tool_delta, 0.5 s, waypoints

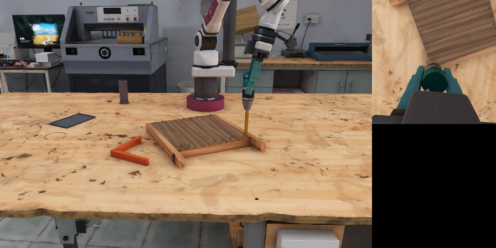R 181 200 895, -24 97 1, 4 0 100, 35. Camera 384, 0 33 94, 100 1 0

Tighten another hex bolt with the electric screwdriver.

R531486506491478498490
